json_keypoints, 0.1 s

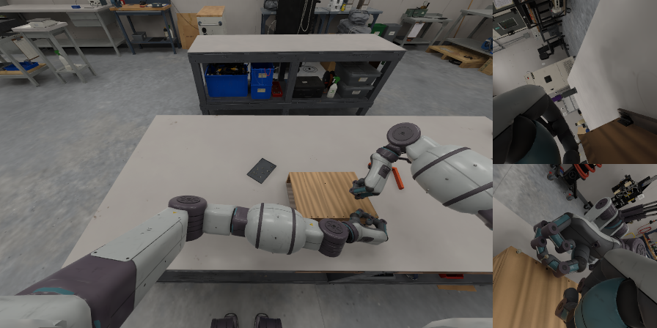R 517 -413 132, 16 38 -91, -91 41 1, 0, tips 47 77 128, 30 53 81, 7 50 80. L 432 -466 104, 80 -55 -24, 58 82 4, 0, tips 25 -51 133, 28 -66 134, 9 -54 85. Base. Head 0 50. Camera 177 0 707, 64 0 -77, 0 -100 0
{"right": {"points": [498.1, -458.0, 241.7, 525.9, -416.6, 132.1, 507.6, -408.5, 132.4], "thumb": [46.9, 76.9, 128.0], "index": [30.2, 53.0, 81.2], "middle": [7.2, 49.9, 80.1]}, "left": {"points": [336.3, -400.1, 133.5, 437.7, -458.2, 104.7, 426.2, -474.5, 103.9], "thumb": [24.5, -50.8, 132.8], "index": [27.7, -66.4, 134.5], "middle": [8.9, -54.1, 85.3]}, "base": [0.0, 0.0, 0.000], "head": [-0.001, 0.874]}

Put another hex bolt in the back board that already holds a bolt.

{"right": {"points": [498.1, -457.9, 241.8, 525.8, -416.5, 132.2, 507.6, -408.4, 132.4], "thumb": [46.6, 79.5, 126.4], "index": [30.1, 52.4, 80.9], "middle": [7.2, 49.8, 80.5]}, "left": {"points": [329.3, -396.0, 140.5, 430.7, -454.2, 111.7, 419.2, -470.5, 110.9], "thumb": [25.1, -51.4, 132.4], "index": [27.7, -65.6, 134.7], "middle": [8.8, -54.2, 84.6]}}
